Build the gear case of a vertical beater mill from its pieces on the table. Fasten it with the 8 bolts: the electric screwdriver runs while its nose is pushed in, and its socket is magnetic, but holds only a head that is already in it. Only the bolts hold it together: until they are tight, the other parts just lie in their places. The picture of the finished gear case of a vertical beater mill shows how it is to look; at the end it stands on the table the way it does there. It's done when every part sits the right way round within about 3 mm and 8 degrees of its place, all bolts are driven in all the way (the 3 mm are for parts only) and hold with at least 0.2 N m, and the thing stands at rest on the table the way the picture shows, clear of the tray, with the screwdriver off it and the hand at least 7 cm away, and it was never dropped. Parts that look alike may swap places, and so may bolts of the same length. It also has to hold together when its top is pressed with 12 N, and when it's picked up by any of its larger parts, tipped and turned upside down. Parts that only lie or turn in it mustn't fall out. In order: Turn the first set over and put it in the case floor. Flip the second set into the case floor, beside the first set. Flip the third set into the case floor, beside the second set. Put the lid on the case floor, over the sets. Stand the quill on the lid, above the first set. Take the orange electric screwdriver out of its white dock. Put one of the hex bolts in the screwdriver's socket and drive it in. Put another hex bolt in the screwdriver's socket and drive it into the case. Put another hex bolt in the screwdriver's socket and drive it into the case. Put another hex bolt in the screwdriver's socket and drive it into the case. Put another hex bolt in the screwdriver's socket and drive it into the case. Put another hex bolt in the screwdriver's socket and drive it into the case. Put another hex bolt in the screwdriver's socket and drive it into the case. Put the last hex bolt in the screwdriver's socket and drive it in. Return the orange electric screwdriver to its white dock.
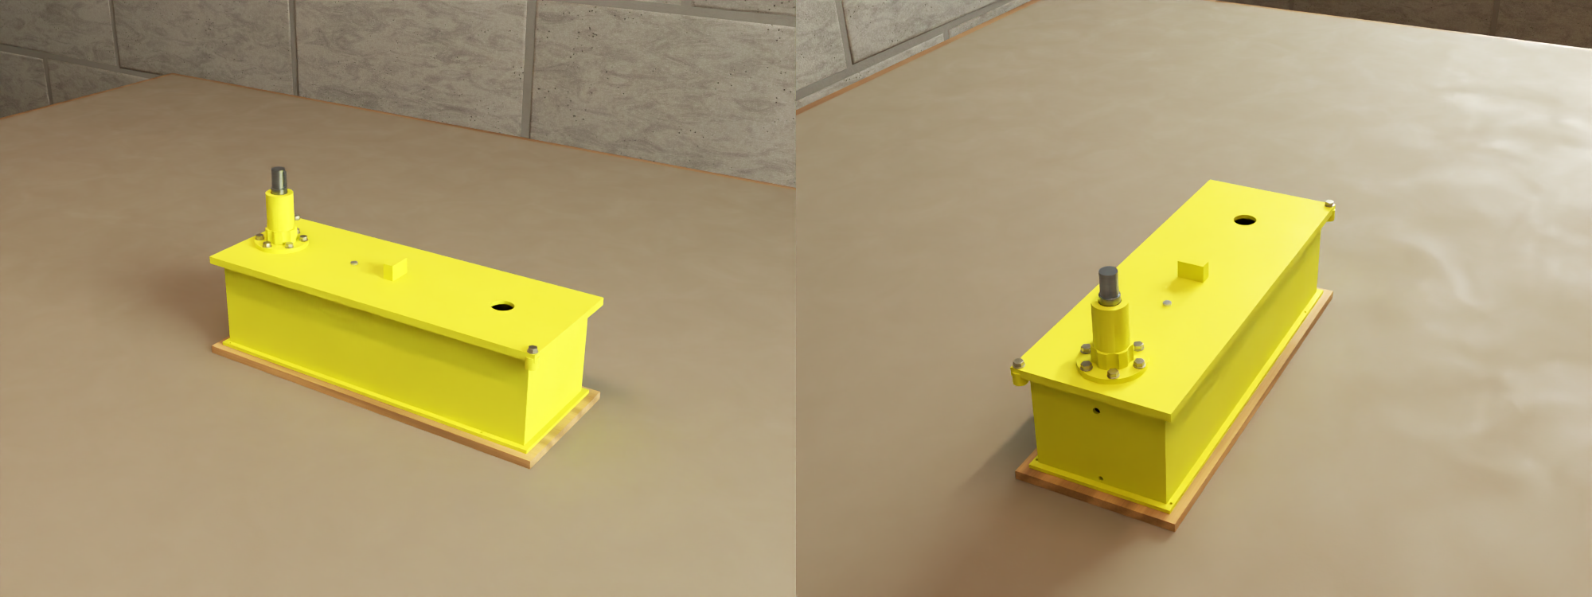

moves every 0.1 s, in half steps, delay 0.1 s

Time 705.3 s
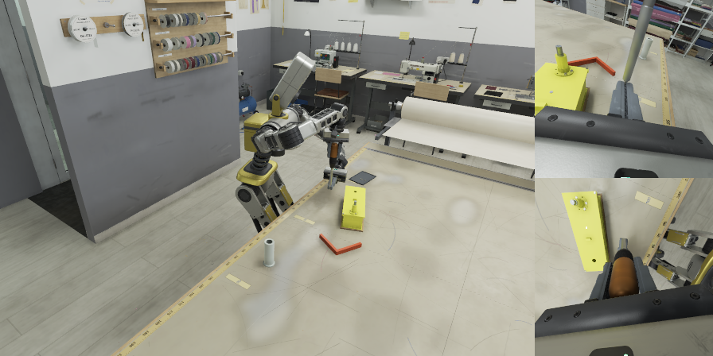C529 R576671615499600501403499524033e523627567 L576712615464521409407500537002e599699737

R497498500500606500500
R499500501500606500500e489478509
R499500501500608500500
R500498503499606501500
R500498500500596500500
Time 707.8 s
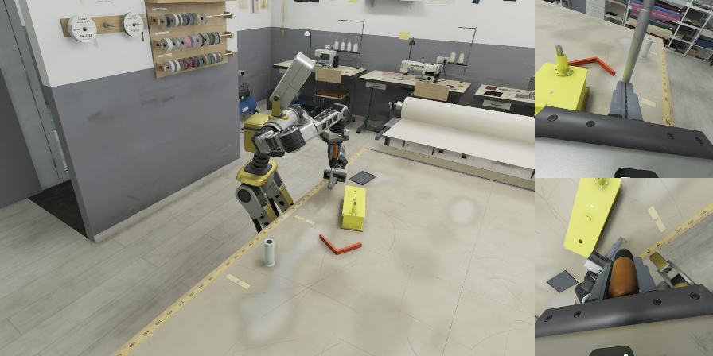C529 R577671614499600500412499452033e526631566 L576712615464521409407500537001e600699737

hold
hold
hold
hold
hold
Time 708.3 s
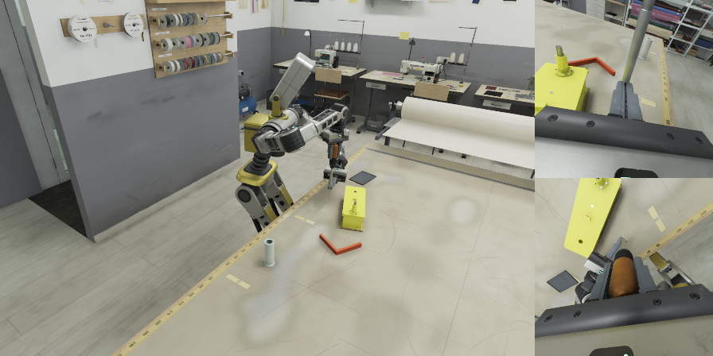C529 R577671614499600500412499452033e525631566 L576712615464521409407500537002e600699737

hold
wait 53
L500500500500500500514
L501500501500500500506
L503500503500500500493
R501494499 L506500511
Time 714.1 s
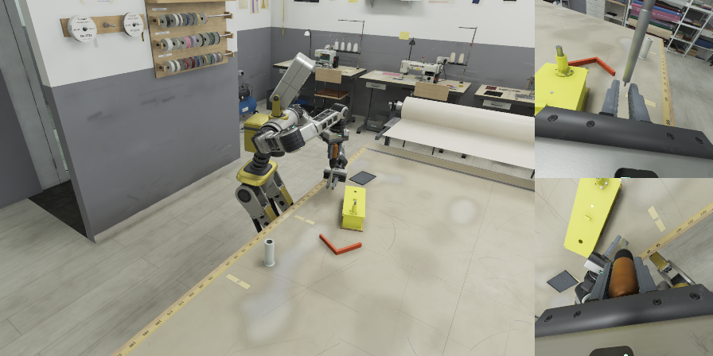C529 R577671614499600500412499452033e526631566 L576712615464521409407500537006e599699737

R503488497 L511498524500500497500
R512484487 L524496542502502489500
R525484474 L536496556508504480500e514462549
R543488455 L547498567515508467500
R556492440 L556502575517514456500
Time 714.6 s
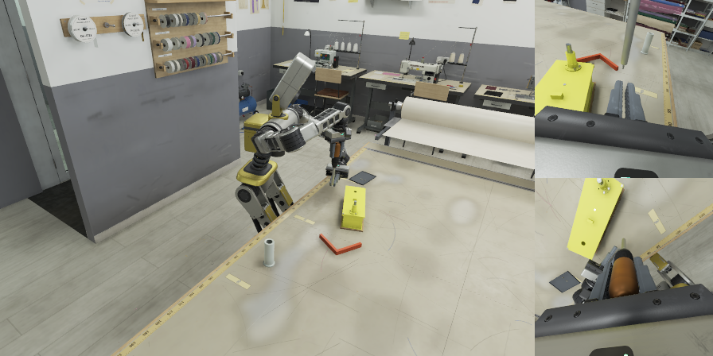C529 R579669611499600501412499452033e526631567 L581711623465527410408507538006e601696745

R563496430500500503500 L565504580521518448500
R566498430e526502513 L568506583524522448500
R567500429 L570508583525524450500
R567500429500500500500 L572510584525528450500
R565512434500500503500 L570516583527530451500
